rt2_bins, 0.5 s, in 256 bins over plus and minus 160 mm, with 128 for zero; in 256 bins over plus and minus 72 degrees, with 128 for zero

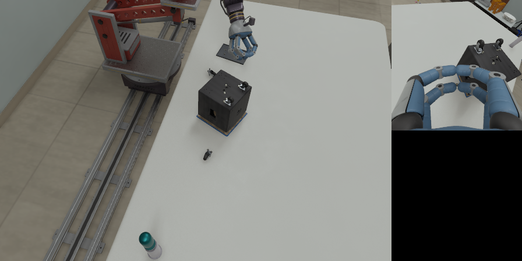R 736 -584 195, 43 -68 -59, -67 -68 29, 0, tips 18 -7 130, 18 6 130, -18 9 131, -18 -9 131. Base. Camera 778 -1470 1001, -15 52 -84, 96 27 0

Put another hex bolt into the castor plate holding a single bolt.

0 133 63 141 120 98 111 255 128 128 128 128 128 128 128 128 128 128 128 128 128 128 128
